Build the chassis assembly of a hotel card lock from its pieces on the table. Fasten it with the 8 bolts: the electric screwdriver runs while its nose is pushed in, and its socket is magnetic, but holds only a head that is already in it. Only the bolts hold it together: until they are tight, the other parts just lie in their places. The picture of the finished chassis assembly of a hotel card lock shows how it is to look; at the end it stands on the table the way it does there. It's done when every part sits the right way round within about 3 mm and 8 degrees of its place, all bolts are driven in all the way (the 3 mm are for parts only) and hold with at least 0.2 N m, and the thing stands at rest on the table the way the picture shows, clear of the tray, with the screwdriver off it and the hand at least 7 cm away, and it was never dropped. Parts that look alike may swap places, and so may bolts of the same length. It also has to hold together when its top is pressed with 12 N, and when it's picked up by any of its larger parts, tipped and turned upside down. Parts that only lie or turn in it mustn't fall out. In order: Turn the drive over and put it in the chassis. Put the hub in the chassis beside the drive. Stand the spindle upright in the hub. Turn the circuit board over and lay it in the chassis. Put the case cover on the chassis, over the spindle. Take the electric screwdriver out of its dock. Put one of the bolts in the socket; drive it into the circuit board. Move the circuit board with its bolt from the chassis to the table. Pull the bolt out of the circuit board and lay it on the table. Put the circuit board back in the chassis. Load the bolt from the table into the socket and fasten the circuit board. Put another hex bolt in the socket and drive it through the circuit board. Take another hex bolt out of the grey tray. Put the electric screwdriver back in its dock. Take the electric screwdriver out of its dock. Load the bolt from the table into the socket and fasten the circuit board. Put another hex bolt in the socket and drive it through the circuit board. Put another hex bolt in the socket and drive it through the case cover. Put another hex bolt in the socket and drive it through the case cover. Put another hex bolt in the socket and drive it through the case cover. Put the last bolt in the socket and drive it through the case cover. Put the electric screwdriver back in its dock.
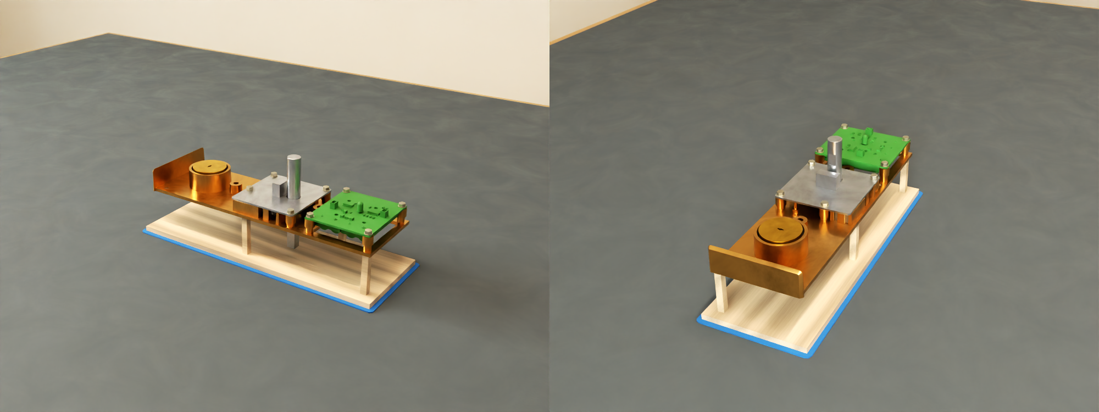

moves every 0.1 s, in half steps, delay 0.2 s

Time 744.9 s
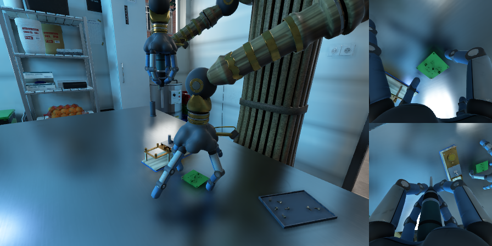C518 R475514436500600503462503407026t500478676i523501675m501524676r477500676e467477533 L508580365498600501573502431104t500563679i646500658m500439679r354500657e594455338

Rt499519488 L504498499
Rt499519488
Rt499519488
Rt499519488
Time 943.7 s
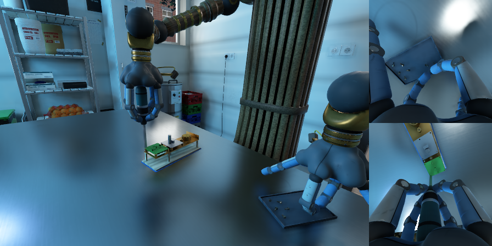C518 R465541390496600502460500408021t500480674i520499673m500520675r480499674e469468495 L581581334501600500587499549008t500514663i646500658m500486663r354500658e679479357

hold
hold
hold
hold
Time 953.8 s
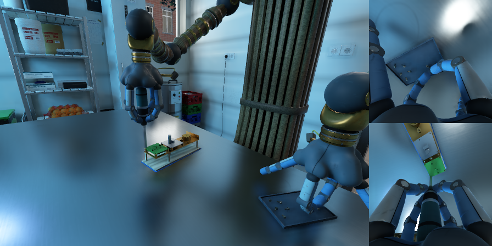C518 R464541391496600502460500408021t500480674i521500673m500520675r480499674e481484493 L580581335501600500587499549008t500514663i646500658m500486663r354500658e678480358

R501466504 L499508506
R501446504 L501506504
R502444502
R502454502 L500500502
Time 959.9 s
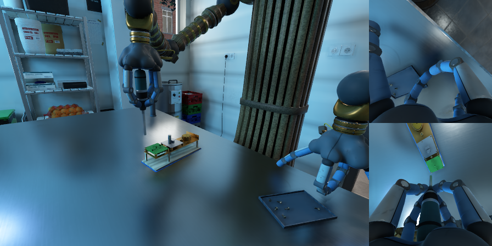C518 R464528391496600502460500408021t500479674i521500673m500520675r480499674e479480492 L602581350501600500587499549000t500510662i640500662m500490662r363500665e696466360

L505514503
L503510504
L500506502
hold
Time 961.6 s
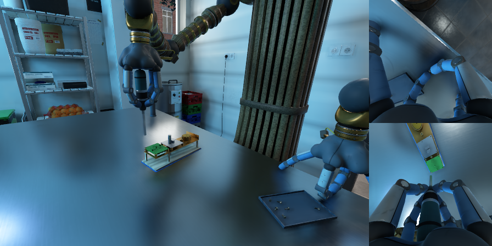C518 R464528391496600502460500408021t500480674i521500673m500520675r480499674e479480492 L604584350501600500587499549008t500514662i640500662m500486662r363500665e696467361

L506492491i504500497r493500494
L508494488i504500497r494500495
L506496491r496500497
L505496495r497500497
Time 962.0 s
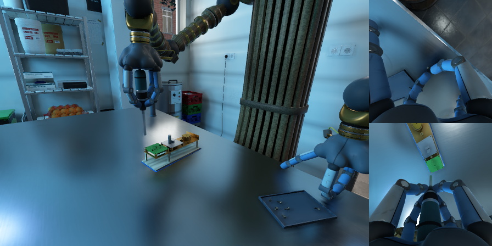C518 R464528391496600502460500408021t500480674i521500673m500520675r480499674e479480492 L605583348501600500587499549008t500514662i644500659m500486662r358500661e697465361

hold
L502498500r497500497
Li500500499
hold
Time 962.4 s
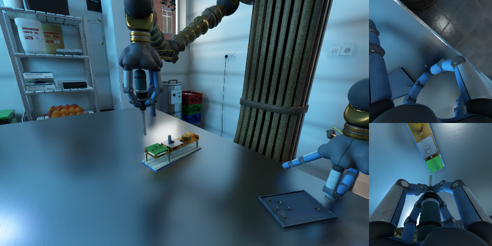C518 R464528391496600502460500408021t500480674i521500673m500520675r480499674e479480492 L606583347501600500587499549008t500514662i646500658m500486662r358500661e698465361

Li502500498
Li503500497r496500496
Li503500497
Li505500496
Rt501521486 Li503500497r497500497
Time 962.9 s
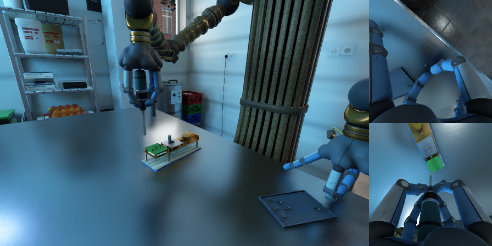C518 R464528391496600502460500408021t500480674i521500673m500520675r480499674e479480492 L606583347501600500587499549008t500514662i642500661m500486662r357500660e698465361

Rt501521486
Rt501521486 Li504500496
Rt501521486 Li505500496r497500497
Rt501521486
Rt501521486
Rt501521486 Lr497500497
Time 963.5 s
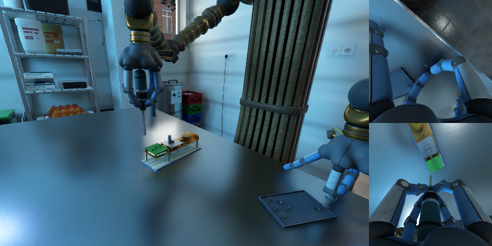C518 R464528391496600502460500408021t500480674i521500673m500520675r480499674e479480492 L606583347501600500587499549008t500514662i644500660m500486662r358500661e698465361

Rt501521486
Rt501521486 Lr497500497
Rt501521486 Lr497500497
Rt501521486 Lr497500497
Rt501521486 Lr497500497
Rt501521486 Lr497500497
Rt501521486
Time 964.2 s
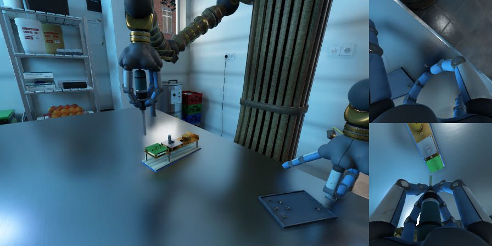C518 R464528391496600502460500408021t500480674i521500673m500520675r480499674e479480492 L606583347501600500587499549008t500514662i646500657m500486662r362500665e698465361

Rt501521486 Lr495500496
Rt501521486 Lr494500495
Rt501521486
Rt501521486 Lr495500496
Rt501521486 Lr495500496
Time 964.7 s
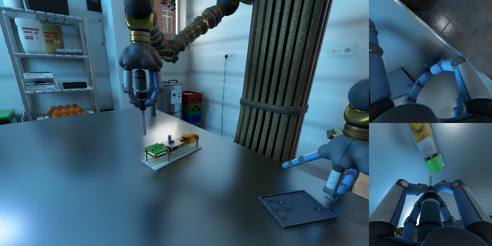C518 R464528391496600502460500408021t500480674i521500673m500520675r480499674e479480492 L606583347501600500587499549008t500514662i646500657m500486662r361500663e698465361

Rt501521486 Lr495500496
Rt501521486 Lr496500496
Rt501521486
Rt501521486 Lr497500497
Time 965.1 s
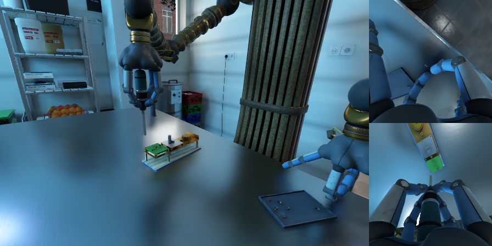C518 R464528391496600502460500408021t500480674i521500673m500520675r480499674e479480492 L606583347501600500587499549008t500514662i646500657m500486662r356500660e698465361

Rt501521486 Lr497500497
Rt501521486
Rt501521486 L499498504
Rt501521486 L499500506r497500497
Rt501521486 L498504509
Rt501521486 L498506509r497500497
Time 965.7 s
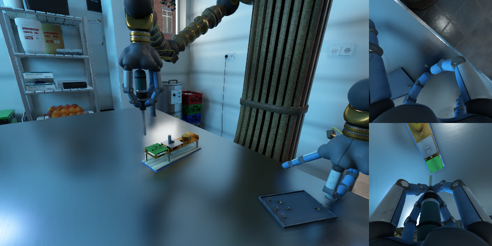C518 R464528391496600502460500408021t500480674i521500673m500520675r480499674e479480492 L605583347501600500587499549008t500514662i646500657m500486662r359500662e697465361

Rt501521486 L499508506498500502500r497500497
Rt501521486 L501506504r497500497
Rt501521486 L501504504r494500495
Rt501521486 Lr493500494
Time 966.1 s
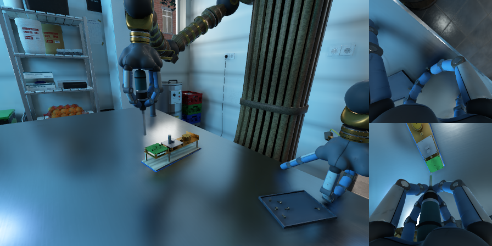C518 R464528391496600502460500408021t500480674i521500673m500520675r480499674e479480492 L605585348500600500587500549008t500514662i646500657m500486662r361500663e697466362

Rt501521486 Lt500501501m500499501r493500494
Rt501521486m500469478 L500500502t500498501m500502501r497500497
Rt501521486 Lt500496501m500504501
Rt501521486
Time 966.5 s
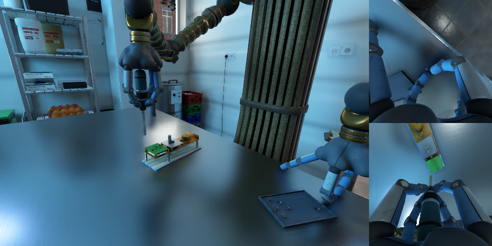C518 R464528391496600502460500408021t500480674i521500673m500520675r480499674e479480492 L605585348500600500587500549007t500513662i646500657m500487662r354500658e697467362

Rt501521486r528499481 Lt500495500m500505500
Rt501521486 Lt500499500m500501500
Rt501521486 Lt500498499i498500502m500503498r498500498
Rt501521486 Lt500497497i493500506m500506495r503500502
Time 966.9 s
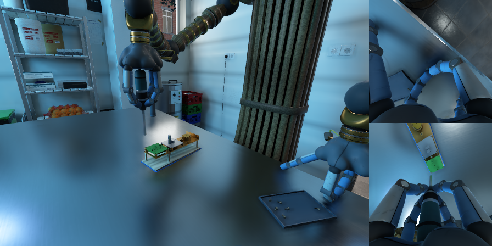C518 R464528391496600502460500408021t500480674i521500673m500520675r480499674e479480492 L605585348500600500587500549000t500508663i646500657m500491663r357500660e697466362

Rt501521486 L501496504m500506496r507500506
Rt501521486 L501492504t500497498i492500506r508500506
Rt501521486 L499490506i492500506r507500505
Rt501521486 L499490506i492500506r506500504
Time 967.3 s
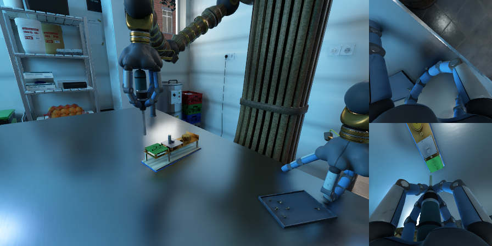C518 R464528391496600502460500408021t500480674i521500673m500520675r480499674e479480492 L605585348501600500587500549000t500508662i639500663m500492662r363500666e698466362

Rt501521486 L497492507i492500505r507500505
Rt501521486 L497494507i492500505r507500505
Rt501521486 L496494509i492500505r505500503
Rt501521486 L498496509i492500505r501500500
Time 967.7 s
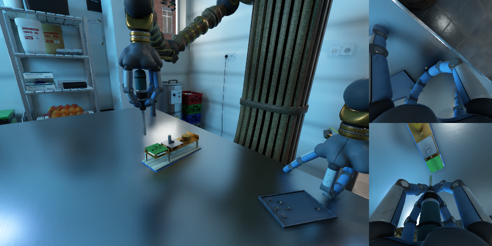C518 R464528391496600502460500408021t500480674i521500673m500520675r480499674e479480492 L604583349500600500587500549000t500508662i629500670m500492662r370500671e698466362

Rt501521486 L499498506i492500504
Rt501521486 Li495500503
Rt501521486 Li495500502
Rt501521486 Li496500502r496500497
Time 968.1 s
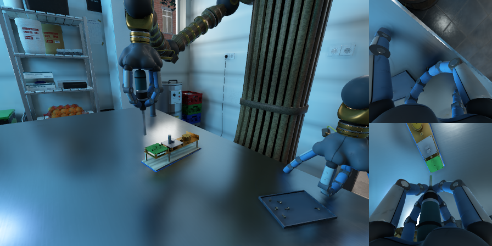C518 R464528391496600502460500408021t500480674i521500673m500520675r480499674e479480492 L604583350500600500587500549000t500508662i624500673m500492662r375500674e698466362

Rt501521486 Lt500500499i503500498m500501498r494500496
Rt501521486 Lt500504500i511500493m500496500r480500485
Rt501521486 Lt500506501m500493501r485500489
Rt501521486 Lt500506501i518500487r483500486
Rt501521486 Lt500503501
Rt501521486 L500496502i510500492
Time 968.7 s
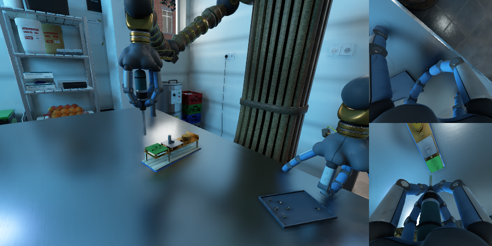C518 R464528391496600502460500408021t500480674i521500673m500520675r480499674e479480492 L604583350500600500587500549005t500513662i633500667m500488662r363500665e698466362

Rt501521486 L502494500
Rt501521486 L503492495r497500497
Rt501521486m499469477 L505492495
Rt501521486 L505492495
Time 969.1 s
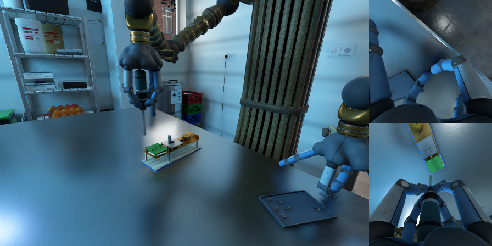C518 R464528391496600502460500408021t500480674i521500673m500520675r480499674e479480492 L604583350500600500587500549010t500515663i645500658m500485663r359500662e698466362

Rt501521486 Lr497500497
Rt501521486
Rt501521486
Rt501521486 Lr494500495
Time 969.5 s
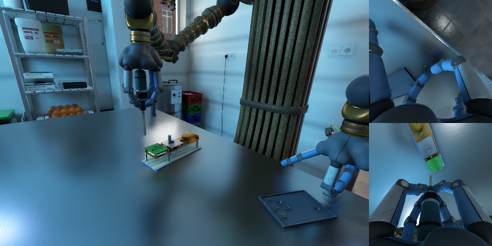C518 R464528391496600502460500408021t500479674i521500673m500520675r480499674e479480492 L605582348500600500587500549010t500515663i646500658m500485663r363500665e698465361

Rt501521486 Lr494500495
Rt501521486
Rt501521486 Lr495500496
Rt501521486 Lr495500496
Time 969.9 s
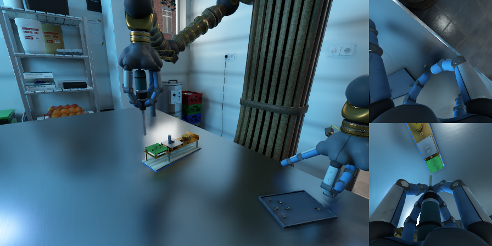C518 R464528391496600502460500408021t500479674i521500673m500520675r480499674e479480492 L605582348500600500587500549010t500515663i646500658m500485663r361500664e698465361

Rt501521486 Lr495500496
Rt501521486 Lr496500496
Rt501521486
Rt501521486 Lr497500497
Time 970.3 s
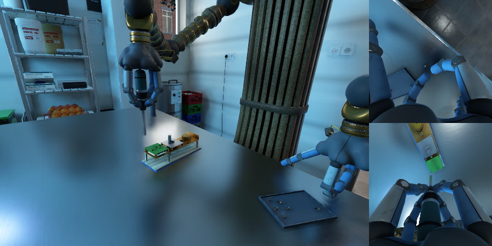C518 R464528391496600502460500408021t500479674i521500673m500520675r480499674e479480492 L605582348500600500587500549010t500515663i646500658m500485663r356500660e698465361

Rt501521486 Lr495500496
Rt501521486
Rt501521486 Lr497500497
Rt501521486
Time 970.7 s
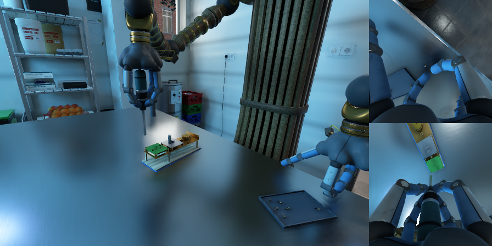C518 R464528391496600502460500408021t500479674i521500673m500520675r480499674e479480492 L605582348500600500587500549010t500515663i646500658m500485663r354500658e698465361

Rt501521486
Rt501521486
Rt501521486
Rt501521486
Rt501521486
Rt501521485
Rt501521485
Rt501521486
Rt501521486
Rt501521485
Rt501521485
Rt501521485
Rt501521485
Rt501521486
Rt501521486
hold
Rt501521485 Lt500502500m500498500
Rt501521485 L497498507
Rt501521485 L492498514
L489500518
L489500518
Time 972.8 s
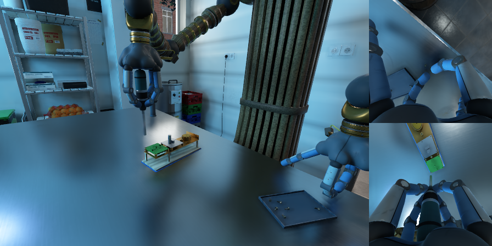C518 R464528391496600502460500408021t500479674i521500673m500520675r480499674e479480492 L604582349500600500587500549013t500516663i646500658m500484663r354500657e698465362

L492506514
L496512509
Ri472500480 L499512504
L501506504
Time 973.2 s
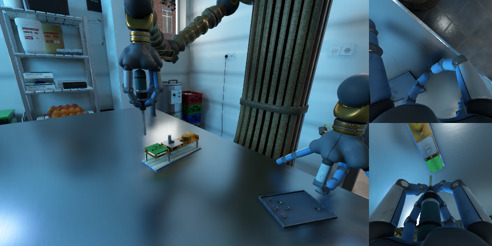C518 R464528391496600502460500408021t500479674i521500673m500520675r480499674e479480492 L602583352500600500587500549013t500517663i646500658m500484663r354500657e697468362

Rr528500481 L503502504
L502500502
hold
hold
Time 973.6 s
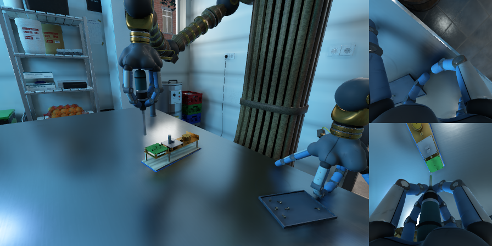C518 R464528391496600502460500408021t500479674i521500673m500520675r480499674e479480492 L602585352500600500587500549013t500517663i646500658m500484663r354500657e696468362

Rt501521485
Rt501521485
Rt501521485
Rt501521486
Rt501521486
Rt501521485
Rt501521485
Rt501521485
Rt501521486
Rt501521486
Rt501521485
Rt501521485
Rt501521485r528499481
Rt501521486
Rt501521486
Rt501521485i472501480
Rt501521485
Rt501521485 Lt500496500m500504500
Rt501521486 Lt500495500m500505500
Rt501521486 Lt500495500m500505500
Rt501521485 Lt500495500m500505500
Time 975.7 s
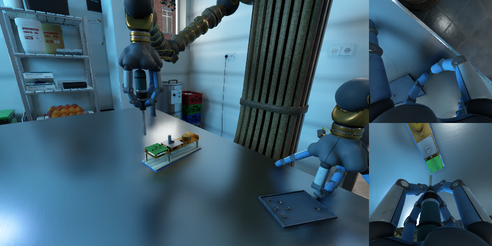C518 R464528391496600502460500408021t500479674i521500673m500520675r480499674e479480492 L602585352500600500587500549008t500513663i646500658m500486663r354500657e696468362

Rt501521485 Lt500495500m500505500
Rt501521485 Lt500495500m500505500
Rt501521486 Lt500499498i498500501m500503497r502500502
Rt501521486 Li495500504r506500505
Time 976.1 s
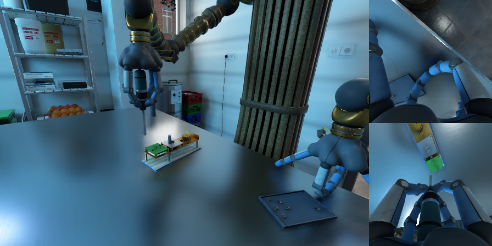C518 R464528391496600502460500408021t500479674i521500673m500520675r480499674e479480492 L602585352500600500587500549000t500509664i646500658m500490664r354500657e696468362

Rt501521485 Li493500506r507500506
Rt501521485 Lm500502498r507500506
Rt501521485 Li494500505r506500505
Rt501521486
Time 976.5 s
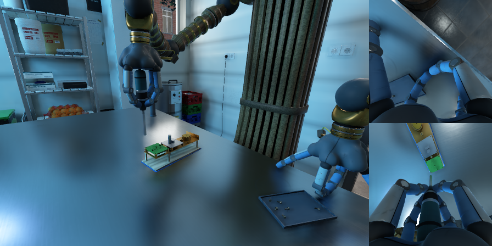C518 R464528391496600502460500408021t500479674i521500673m500520675r480499674e479480492 L602585352500600500587500549000t500510663i640500663m500490662r360500663e696468362

Rt501521486 Lr502500501
Rt501521485
Rt501521485 Lr501500501
Rt501521485 Lr502500501
Rt501521486
Rt501521486 Lr501500501
Rt501521486 Lr501500501
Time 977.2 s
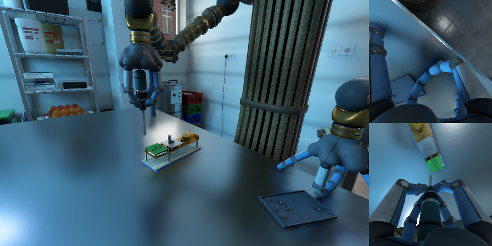C518 R464528391496600502460500408021t500479674i521500673m500520675r480499674e479480492 L602585352500600500587500549000t500510663i637500665m500490663r365500666e696468362

Rt501521485
Rt501521485 Lr501500500
Rt501521485
Rt501521486 Lr501500501
R505496503498502498500t501521486 L500492502
R507498503495504495500t501521486 L500484502
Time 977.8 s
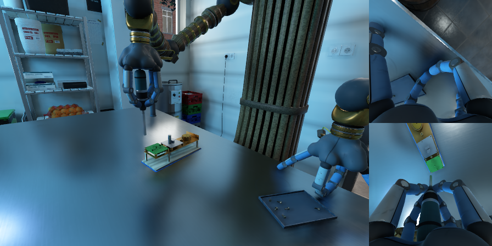C518 R464528391496600502460500408021t500479674i521500673m500520675r480499674e479480492 L602585352500600500587500549000t500510663i637500665m500490663r365500666e696468362

R513500502490510492500t501521485 L500470502i499500501
R519500502486514489500t501521485 L497456505502500500500
R527500501480518483500t501521485 L491440504507498503500r499500499
R529500502480522480500t501521486e520536531 L484430501510498508500i502500499e507464484
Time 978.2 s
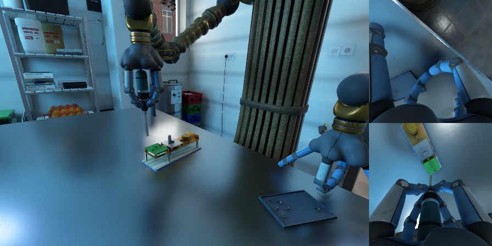C518 R467529390502600495454497411021t500479674i521500673m500520675r480499674e481484495 L602579352501600500587499549000t500510663i636500666m500490663r366500667e698465361

R531500502479524478500t501521486 L473424499514498511500r500500499
R531502500479522478500t501521485r528500481 L465422499521498514500i503500497r501500500
R531504500481522477500t501521485 L459430500526498517500
R531502500481522475500t501521485 L457440498526498519500
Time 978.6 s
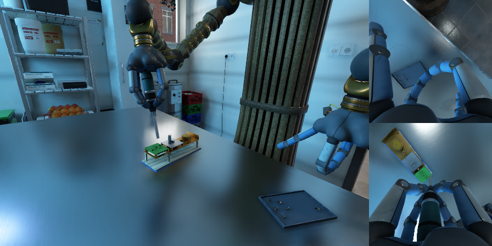C518 R474529389516596478438492422021t500479674i521500673m500520675r480499674e487494502 L596562352493599511586501551000t500510663i636500666m500490663r366500667e700458358

R531502500481522475500t501521486 L453458497529498521500
R531504502483520475500t501521486 L451474497531498523500
R531504502484520472500t501521486 L449488498531496523500
R531504502484520471500t501521485 L449494498531496523500
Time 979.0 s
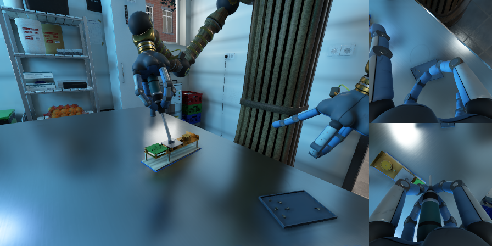C518 R481530388528588462425495434021t500479674i521500673m500520675r480499674e496503508 L586553352478592532585502552000t500510663i634500668m500490663r366500667e699459358

R531504500484518471500t501521485 L449498500531498523500
R533504500486518470500t501521486 L449498500529498523500
R533504500486518470500t501521486 L449494500529496521500
R533504500488516470500t501521486 L451490499530496521500
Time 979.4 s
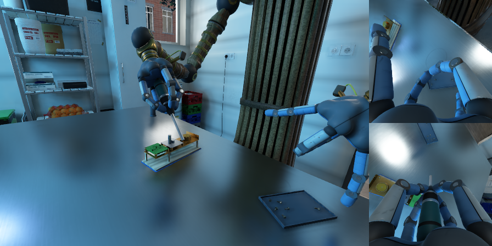C518 R488532387540575447416507446021t500479674i521500673m500520675r480499674e507511513 L574551352463578551584504554000t500510663i633500668m500490663r366500667e692469359

R531504500488514468500t501521486 L453486499530498521500
R531504500488514468500t501521486 L451482499530498521500
R533506500489514465500t501521486i472500481 L449478500530498521500e444538497
R533504500489512465500t501521486 L447476502530498521500
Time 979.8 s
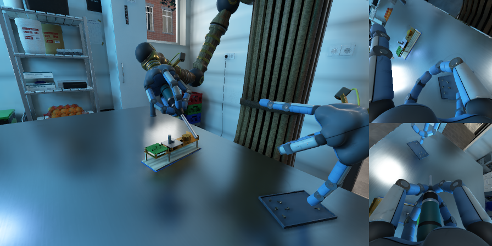C518 R496533386549559436414523455021t500479674i520500673m500520675r480499674e518516516 L563548351452557567582503557000t500510663i633500668m500490663r366500667e681480360

R533504500489512465500t501521486 L447474502530498521500
R531506500489510465500t501521486 L449472502530498521500
R533506500489508465500t501521486 L449472502530498519500
R533504500491508465500t501521486 L450472504530498519500e432524497
